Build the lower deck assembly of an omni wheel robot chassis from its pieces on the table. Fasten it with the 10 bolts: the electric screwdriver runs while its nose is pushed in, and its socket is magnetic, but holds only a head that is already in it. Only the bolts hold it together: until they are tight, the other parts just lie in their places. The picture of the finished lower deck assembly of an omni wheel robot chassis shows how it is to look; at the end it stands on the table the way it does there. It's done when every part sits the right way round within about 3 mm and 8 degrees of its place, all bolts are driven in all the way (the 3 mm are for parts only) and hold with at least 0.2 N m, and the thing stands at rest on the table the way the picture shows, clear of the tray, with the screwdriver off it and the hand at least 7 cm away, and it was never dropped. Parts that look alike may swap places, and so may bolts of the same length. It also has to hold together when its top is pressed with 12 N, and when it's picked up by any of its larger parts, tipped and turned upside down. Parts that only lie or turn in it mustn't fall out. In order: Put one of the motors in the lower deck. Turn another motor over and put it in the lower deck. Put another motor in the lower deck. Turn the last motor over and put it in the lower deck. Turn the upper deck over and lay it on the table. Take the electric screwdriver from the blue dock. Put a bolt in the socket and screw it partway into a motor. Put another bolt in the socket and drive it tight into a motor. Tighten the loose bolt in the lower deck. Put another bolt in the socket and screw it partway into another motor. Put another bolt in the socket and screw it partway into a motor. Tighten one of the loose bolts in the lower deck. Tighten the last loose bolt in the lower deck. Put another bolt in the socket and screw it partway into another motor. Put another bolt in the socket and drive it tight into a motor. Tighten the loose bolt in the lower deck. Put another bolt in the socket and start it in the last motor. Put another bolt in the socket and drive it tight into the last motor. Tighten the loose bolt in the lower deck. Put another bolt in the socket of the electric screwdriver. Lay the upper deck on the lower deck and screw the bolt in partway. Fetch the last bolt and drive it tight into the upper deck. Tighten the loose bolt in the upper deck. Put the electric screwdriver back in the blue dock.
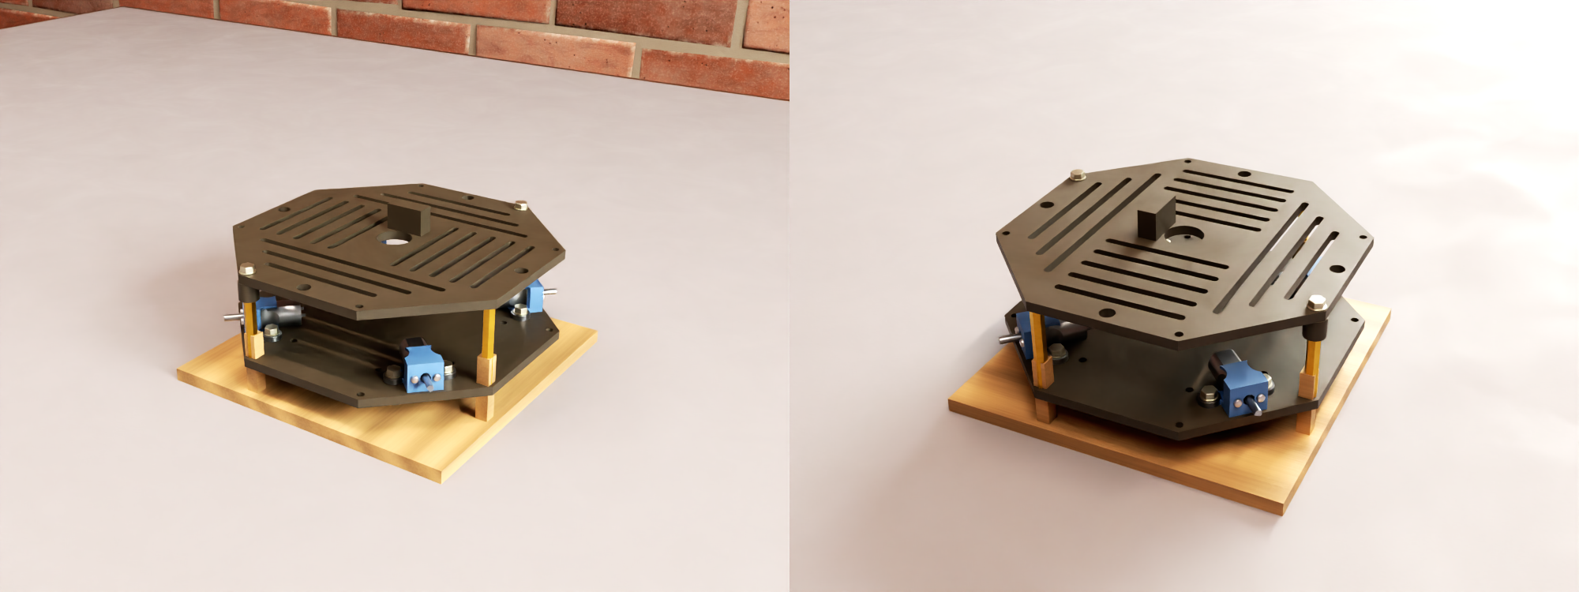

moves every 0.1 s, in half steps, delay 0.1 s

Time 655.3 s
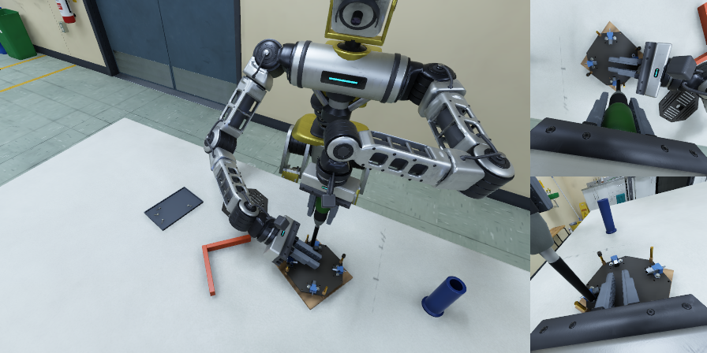C543 R542655339586538465462500407013e473631427 L540627352499600499413500548036e611587350

hold
hold
L500500500
hold
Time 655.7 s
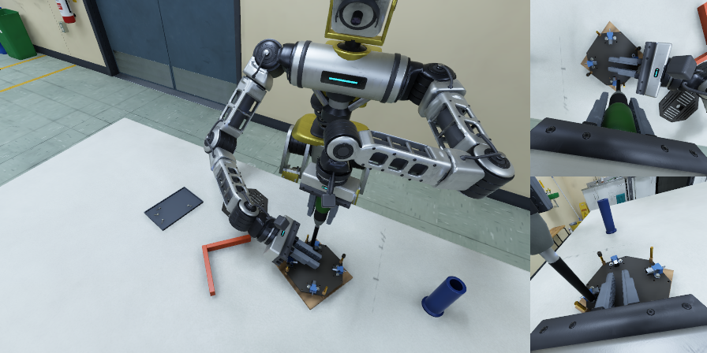C543 R542655339586538465462500407013e473631427 L540627352499600499413500549036e611587350

hold
hold
hold
hold
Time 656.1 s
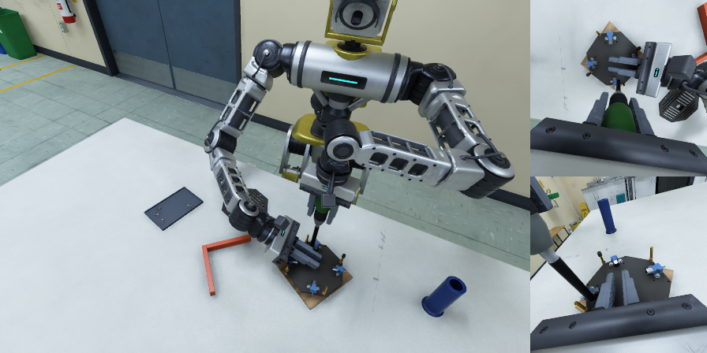C543 R542655339586538465462500407013e473631427 L540627352499600499413500549036e611587350

R496494502499500502500
R488478504 L500502500
R473464510500498507497 L500504500
R452460518500496519496 L500506500
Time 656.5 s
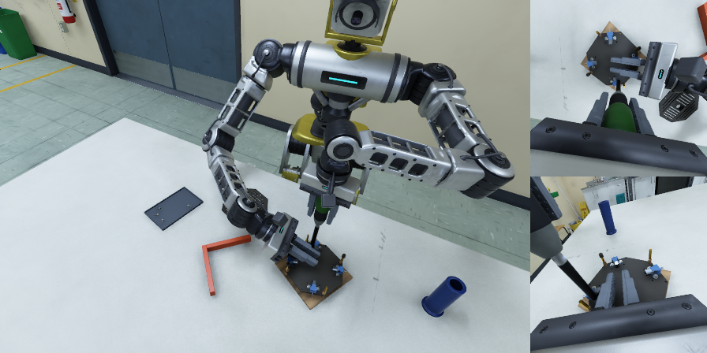C543 R540652340585539465462499407013e471630427 L540627352499600499413500549036e611587350

R432468527500494528500 L498508499
R415486533500494531500 L498510499
R404502536500494531500
R398508537502492532500 L500508500
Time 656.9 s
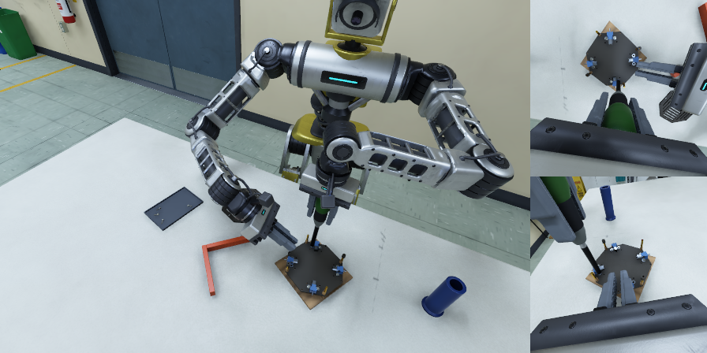C543 R523647346576557468467492406009e459621431 L540628352499600499413500549036e611587350

R398508537503490534500
R398506537503490534500
R398506537503488534500
R396508538503488534500
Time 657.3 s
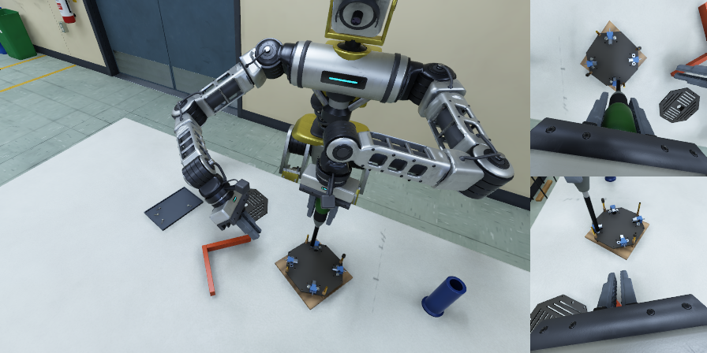C543 R501648355561575474476486404009e449612438 L540628352499600499413500549036e611587350

R396508538505488534500 L500508500
R397506539505488534500
R396506538505488534500
R396506538508486533500
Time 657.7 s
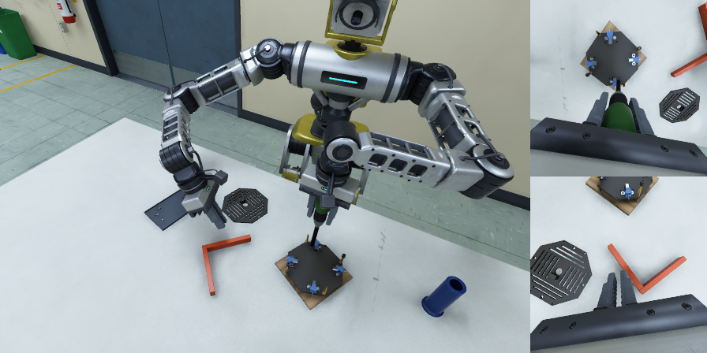C543 R474650365539590482491484402009e442602446 L540628352499600499413500548036e611587350

R396504538508486533500
R395504539509488531500
R395504539509488531500
R396504538509486531500
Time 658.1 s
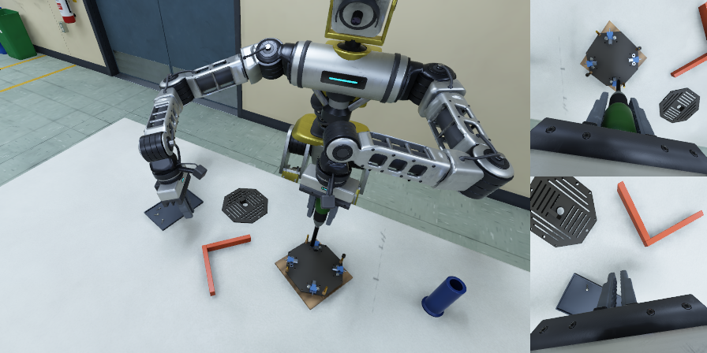C543 R454650372520597490503490401009e440598449 L540628352499600499413500548036e611587350

R401504536509486528500
R412506534510488527500
R431514526508492521500
R465524512504494512500
